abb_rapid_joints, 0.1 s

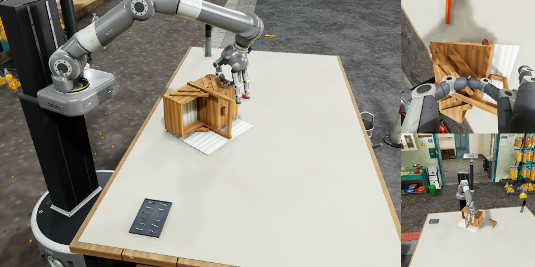R joints -26 49 -2 58 -21 113 0, 591 324 205, -39 10 -92, 89 -23 -40, 0, tips 0 -13 158, 30 113 167, 0 8 160, -30 112 166. Torso joints 680. Base. Camera 1168 -934 855, -40 73 -55, 88 48 0
MoveAbsJ [-26.1,48.6,-2.2,58.0,-20.9,112.8,-0.1], vmax, fine, tool0;
g_MoveTo 0.0;
Set_thumb [0.0,-13.0,157.9];
Set_index [30.3,112.7,166.6];
Set_middle [0.0,7.9,159.6];
Set_ring [-30.3,112.4,166.5];
Set_torso [680.4];
Set_base [0.0,0.0,0.0];

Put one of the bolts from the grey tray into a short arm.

MoveAbsJ [-26.0,48.7,-2.2,58.1,-20.8,112.5,-0.1], vmax, fine, tool0;
Set_thumb [0.0,-11.3,156.5];
Set_index [30.3,112.0,166.3];
Set_middle [0.0,5.3,158.1];
Set_ring [-30.3,112.3,166.6];
